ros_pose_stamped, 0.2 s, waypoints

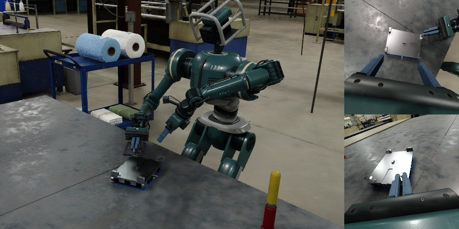R 483 -103 74, 71 62 -34, 65 -76 0, 6. L 523 139 231, 19 -52 -83, -94 -35 0, 90. Base. Camera 1497 1092 816, -68 -65 -34, -70 72 3
right_pose: {position: {x: 0.4830, y: -0.1025, z: 0.0741}, orientation: {x: -0.766, y: -0.285, z: -0.540, w: 0.202}}
right_gripper: {position: 0.0060}
left_pose: {position: {x: 0.5233, y: 0.1389, z: 0.2314}, orientation: {x: 0.787, y: -0.544, z: 0.238, w: 0.165}}
left_gripper: {position: 0.0900}
base: {forward: 0.0000, left: 0.0000, turn_left: 0.000}

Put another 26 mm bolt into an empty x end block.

right_pose: {position: {x: 0.4836, y: -0.1025, z: 0.0740}, orientation: {x: -0.766, y: -0.284, z: -0.540, w: 0.201}}
right_gripper: {position: 0.0170}
left_pose: {position: {x: 0.5229, y: 0.1390, z: 0.2316}, orientation: {x: 0.787, y: -0.544, z: 0.238, w: 0.165}}
base: {forward: 0.0000, left: -0.0002, turn_left: 0.000}
